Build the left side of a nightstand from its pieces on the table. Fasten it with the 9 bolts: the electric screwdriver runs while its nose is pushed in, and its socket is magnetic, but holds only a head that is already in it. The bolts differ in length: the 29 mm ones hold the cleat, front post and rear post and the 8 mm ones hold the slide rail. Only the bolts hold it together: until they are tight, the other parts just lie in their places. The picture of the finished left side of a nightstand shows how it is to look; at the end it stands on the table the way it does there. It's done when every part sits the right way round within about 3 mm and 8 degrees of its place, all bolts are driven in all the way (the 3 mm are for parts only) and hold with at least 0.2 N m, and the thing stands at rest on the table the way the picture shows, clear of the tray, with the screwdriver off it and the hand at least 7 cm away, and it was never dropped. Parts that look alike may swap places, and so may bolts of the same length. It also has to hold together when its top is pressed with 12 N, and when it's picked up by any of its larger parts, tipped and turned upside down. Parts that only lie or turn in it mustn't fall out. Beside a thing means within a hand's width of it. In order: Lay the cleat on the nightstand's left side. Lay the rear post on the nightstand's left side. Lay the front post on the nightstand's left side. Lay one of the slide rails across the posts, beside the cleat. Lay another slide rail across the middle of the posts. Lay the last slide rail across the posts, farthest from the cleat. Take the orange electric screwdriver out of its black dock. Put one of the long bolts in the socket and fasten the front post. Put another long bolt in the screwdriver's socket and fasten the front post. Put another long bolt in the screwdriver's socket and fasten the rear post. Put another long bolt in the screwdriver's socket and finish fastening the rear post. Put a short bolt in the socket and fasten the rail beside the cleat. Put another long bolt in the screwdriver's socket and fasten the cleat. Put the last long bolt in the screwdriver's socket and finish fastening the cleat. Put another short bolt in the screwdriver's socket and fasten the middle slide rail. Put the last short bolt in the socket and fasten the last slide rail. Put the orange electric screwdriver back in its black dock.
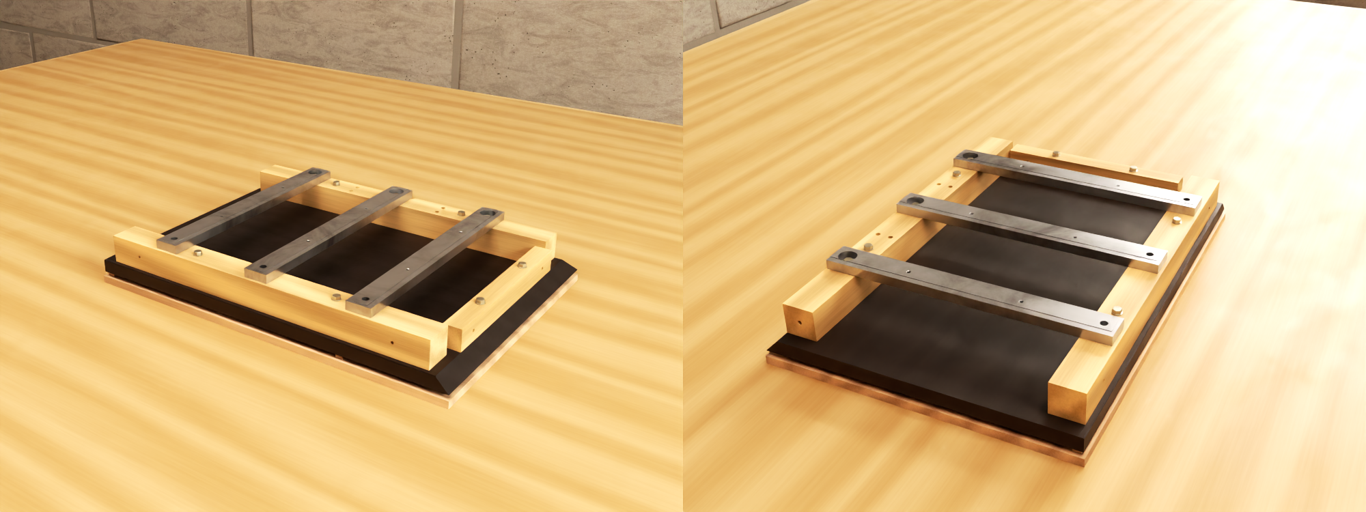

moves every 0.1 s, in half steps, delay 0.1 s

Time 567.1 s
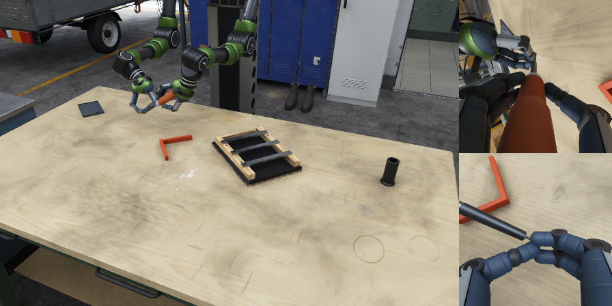C533 R410673598511580441401511496000t500496628i512503631m488505630e423625709 L433655586426557535539579453019t500517644i512480646m488480646e511617649

hold
hold
hold
hold
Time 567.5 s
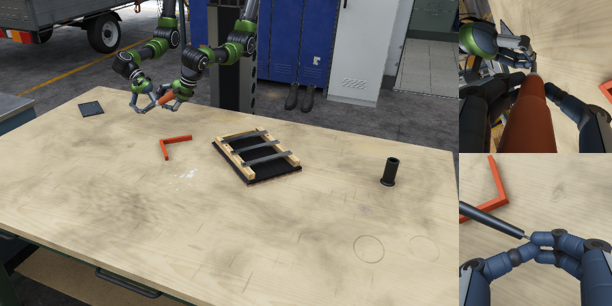C533 R410673598511580441401510496000t500497628i512503631m488505630e423625710 L433655586426557535539579453019t500517644i512480646m488480646e511616649

Rt500501500
Rt500500499i500500499m500499500
Rt500496500i500503499m500502500
Rt500492501i500507500m500506500
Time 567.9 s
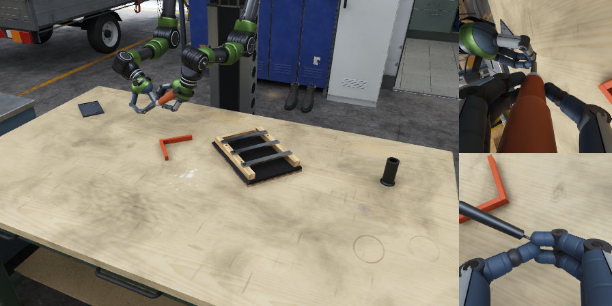C533 R410673598511580441401510496000t500496628i512504630m488505630e423625710 L433655586426557536539579453019t500517644i512480646m488480646e511616649

Rt500492501i500507500m500507500
Ri500506500
Ri500503500
Rm500501500
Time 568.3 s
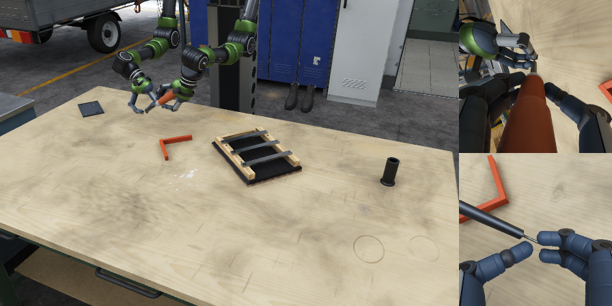C533 R410673598511580441401510496007t500488629i512511630m488512630e423625710 L433655586426557535539579453019t500517644i512480646m488480646e511616649

hold
Rt500499500
hold
R500498503
R501496504
R500490508
R499484513
R497474520
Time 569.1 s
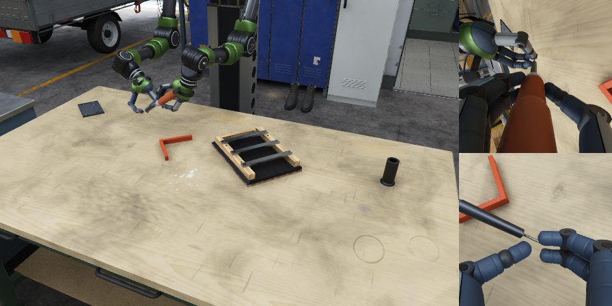C533 R410672599511580441401510496008t500487629i512511630m488512630e423626710 L433655586426557535539579453019t500517644i512480646m488480646e511616649

R497466525
R497460531
R497460531
R496468524
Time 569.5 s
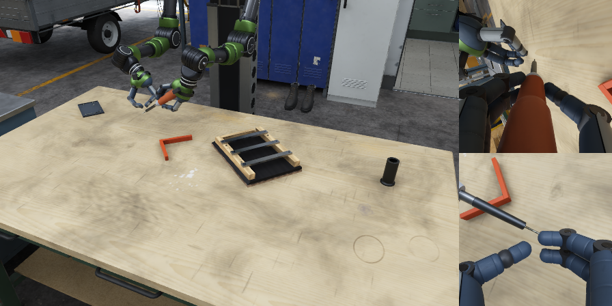C533 R409667603510580441401510496008t500487629i512511630m488512630e424626714 L433655586426557536539579453019t500517644i512480646m488480646e511616649

R499480516
hold
hold
hold
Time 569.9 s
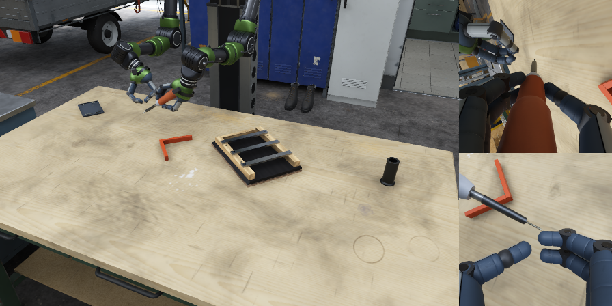C533 R409665605511580441401510496008t500487629i512511630m488512630e424627715 L433655586426557535539579453019t500517644i512480646m488480646e511616649

hold
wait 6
R499498501 L504496501
R494498503500496506500 L513494499499500499500
R484498504499492510500 L524492493499498496500
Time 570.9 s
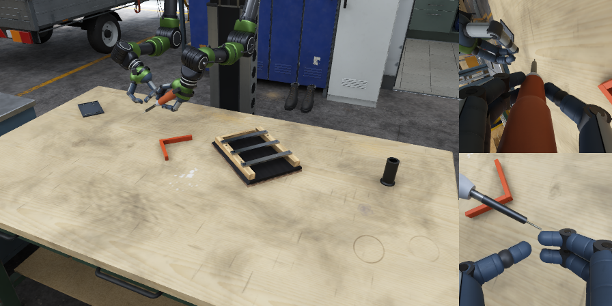C533 R409665605511580441401510496008t500487629i512511630m488512630e424627715 L433655586426557535539579453019t500517644i512480646m488480646e511617649

R472498509500486517500 L544490487499496490500
R459498510502482524500 L562488480497494486500
R448500513502476533500 L579486471496492482500
R439500516502474535500 L588482466494490480500
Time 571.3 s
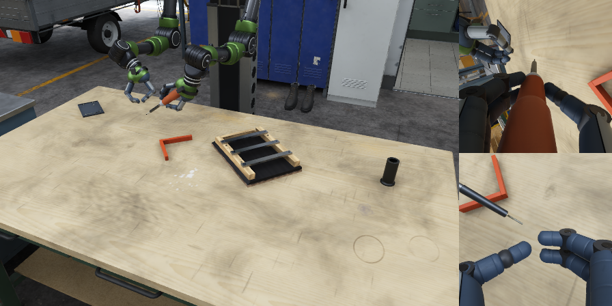C533 R404665606507581442401501489008t500487629i512511630m488512630e423626713 L440654583428561533544577453019t500517644i512480646m488480646e513617649

R435500517502472538500 L595482464494490477500
R435500517502470538500 L595480464494490477500
R435500517502470538500 L596478466494492477500
R432500517502470538500 L596478466494492477500
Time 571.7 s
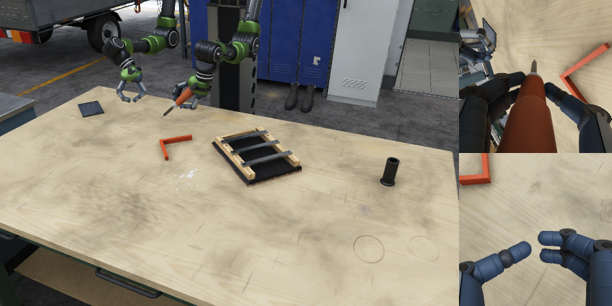C533 R393665608500582442406481473008t500487629i512511630m488512630e420625710 L455651577434570527555569453019t500517644i512480646m488480646e517617648

R432500517503470540500 L597478464494490477500
R432498517503470540500 L597480464494490477500
R432498517502470541500 L597480464494490477500
R432498517500470540500 L596482466496490476500
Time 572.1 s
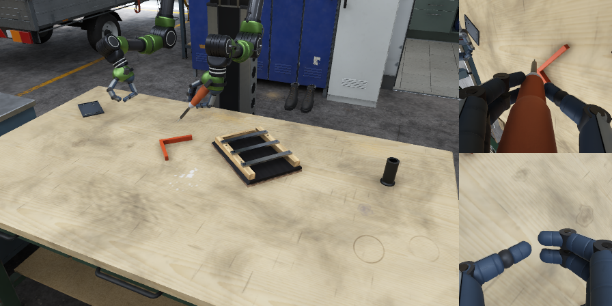C533 R382665611492581442418462458008t500487629i512511630m488512630e418624708 L470649571442579522565561455019t500517644i512480646m488480646e520617646

R435500517502470538500 L596480466496490476500
R435500517502470538500 L596480463494490477500
R434500519503472540500 L596480463493492476500
R434502521503470540500 L597480464493492476500
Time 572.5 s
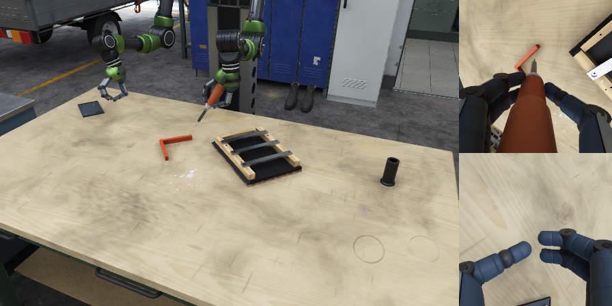C533 R371666613485579440436446445008t500487629i512511630m488512630e416624708 L486646565451586516575550457019t500517644i512480646m488480646e522616643

R436504527506470534500 L596480466494490477500
R441506534510468530500 L596480466494490477500
R445510544517468523500 L595480464494490477500
R449514551524466518500 L596480463493490476500
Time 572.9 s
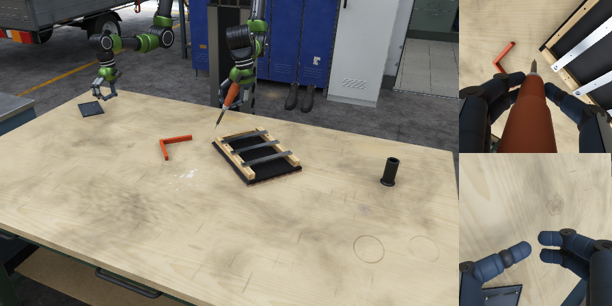C533 R361666617481577440457438434008t500487629i512511630m488512630e415624708 L501644559462592511583539459019t500517644i512480646m488480646e525614639

R451518558528466514500 L595480464493490476500
R454518561533466513500 L595480467494490477500
R455520565534466511500 L596480466494490477500
R455520565535466510500 L596482466494490477500
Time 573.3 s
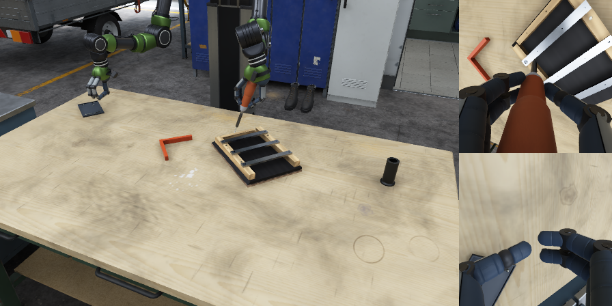C533 R353670626486585449476447419008t500487629i512511630m488512630e411623707 L517641553473596507589527463019t500517644i512480646m488480646e528612636

R456522567534466508500 L597482467496490476500
R456522567534466508500 L597480464494490475500
R456522567533464510500 L596480463493490476500
R455520565534464511500 L593482466494492477500
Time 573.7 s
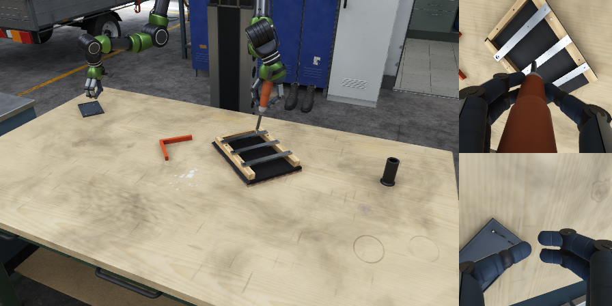C533 R346673637490592463495462408008t500487629i512511630m488512630e408621705 L533639547485599503593515468019t500516644i512480646m488480646e531609632

R456520567534464511500 L585486469494492480500
R456522567534466511500 L573496474496492482500
R456522567534466511500 L552510481496494487500
R458522565534466511500 L537520489496496490500
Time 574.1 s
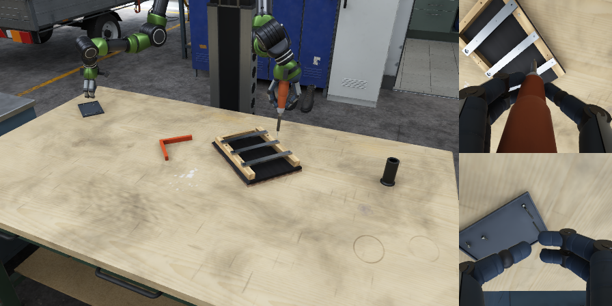C533 R339677647490597478516480403008t500487629i512511630m488512630e407621705 L546638541496600500596504471019t500516644i512480646m488480646e534607629

R459520561533468510500 L520530494
R462516555528470508500 L508532500
R470512544521476507500 L501528501
R479508533517482506500 L500518503
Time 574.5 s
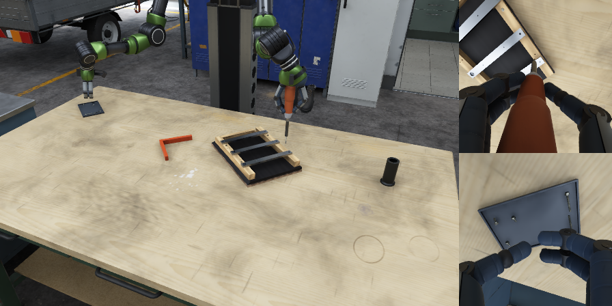C533 R332681657488599493533497406008t500487629i512511630m488512630e406621706 L549643540499600499596500473019t500516644i512480646m488480646e534608630

R490506521 L500510503
R494502511
hold
hold
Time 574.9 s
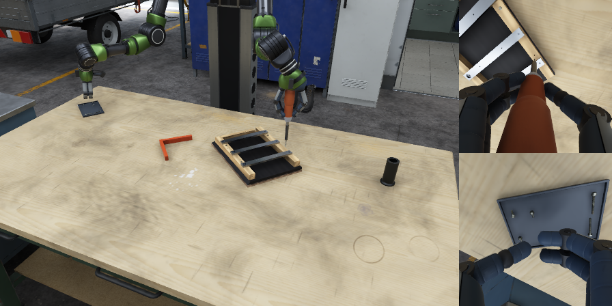C533 R330682660487599498539503408008t500487629i512511630m488512630e406621706 L549645540499600498596500473019t500516644i512480646m488480646e534608630

hold
hold
hold
hold
L501496501
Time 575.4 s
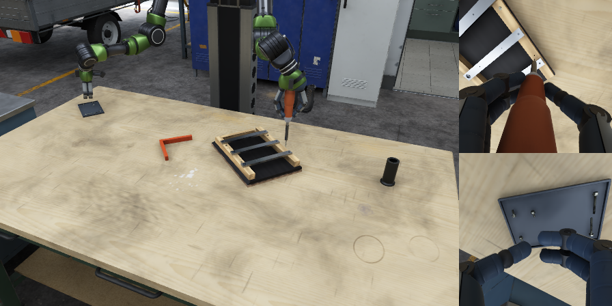C533 R330681660487599498539503408008t500487629i512511630m488512630e406621706 L549645540499600498596500473019t500516644i512480646m488480646e534608630

hold
hold
Li500518494
hold
hold
Li500518493
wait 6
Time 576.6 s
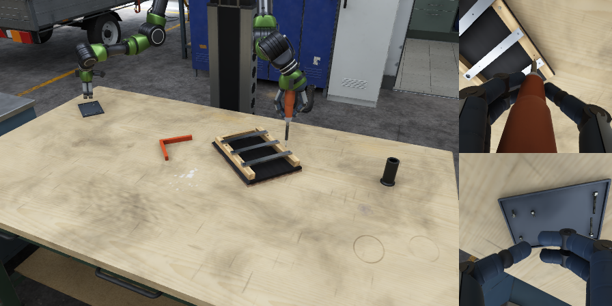C533 R330681660487599498539503408008t500487629i512511630m488512630e406621706 L549645540499600498596500473019t500516644i512480646m488480646e534608630

hold
hold
hold
hold
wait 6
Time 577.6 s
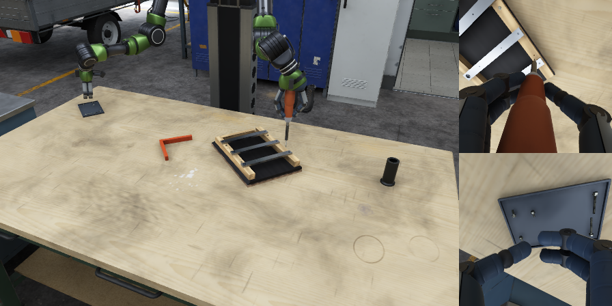C533 R330681660487599498539503408008t500487629i512511630m488512630e406621706 L549645540499600498596500473019t500516644i512480646m488480646e534608630

hold
hold
hold
hold
hold
hold
Lm500516494
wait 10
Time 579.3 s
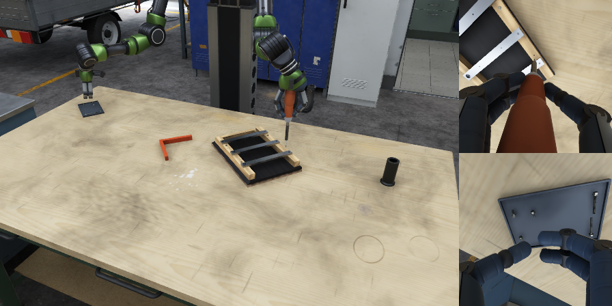C533 R330681660487599498539503408008t500487629i512511630m488512630e406621706 L549645540499600498596500473019t500516644i512480646m488480646e534608630

L499496504
L499500507
L500504508
L501508510
L501508510
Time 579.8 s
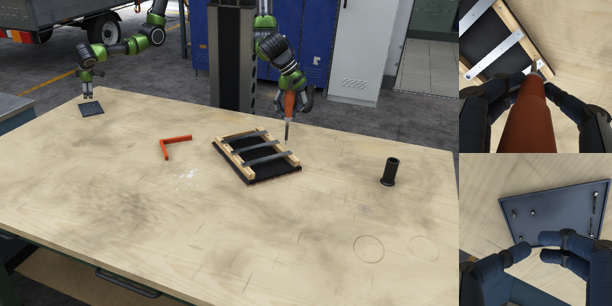C533 R330681660487599498539503408008t500487629i512511630m488512630e406621706 L549646540499600498596500473019t500516644i512480646m488480646e534609631

L501510510
L501510507
L500510506
L501508504
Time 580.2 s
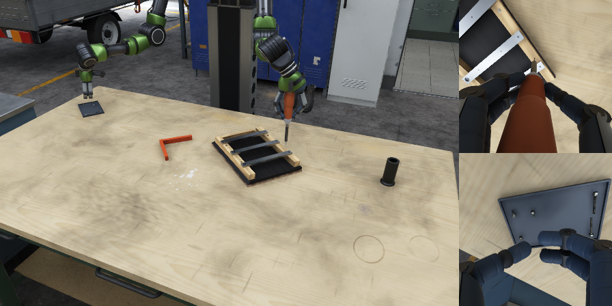C533 R330681660487599498539503408008t500487629i512511630m488512630e406621706 L550648541499600498596500473019t500516644i512480646m488480646e534610632

L500506503
L500504500
L500504500
L500504500
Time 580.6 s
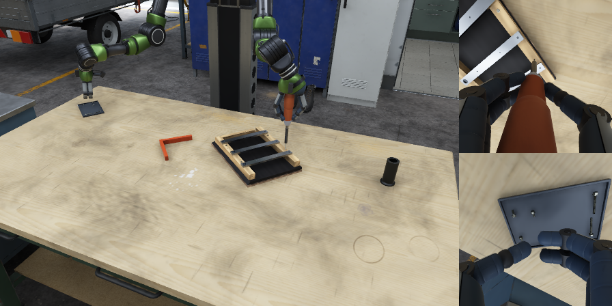C533 R330681660487599498539503408008t500487629i512511630m488512630e406621706 L550650541499600498596500473019t500516644i512480646m488480646e534610632

hold
L500504503
L500506503
L500508503
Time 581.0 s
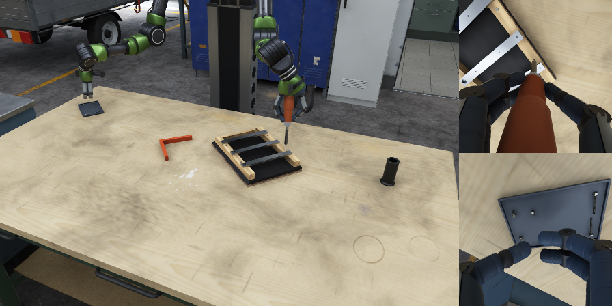C533 R330681660487599498539503408008t500487629i512511630m488512630e406621706 L549651541499600498596500473019t500516644i512480646m488480646e534610633

L500510503
L500512503
L500512503
L501510501
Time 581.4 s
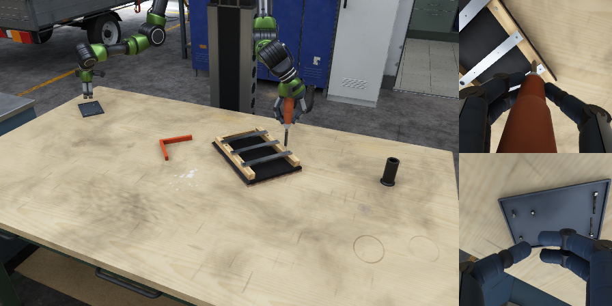C533 R330681660487599498539503408008t500487629i512511630m488512630e406621706 L549653541499600498596500473019t500516644i512480646m488480646e534610633

L501508501
L500508503
L501506504
L501504504
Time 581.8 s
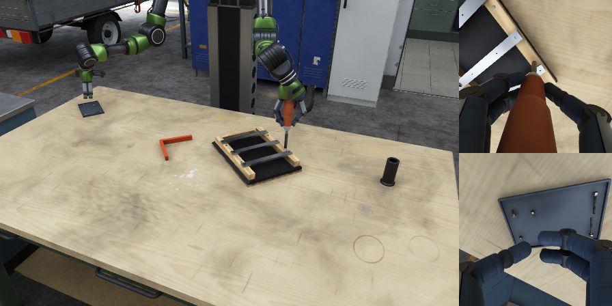C533 R330681660487599498539503408008t500487629i512511630m488512630e406621706 L550655541499600498596500473019t500516644i512480646m488480646e534610633

L500504503
hold
L500504503
L501496501
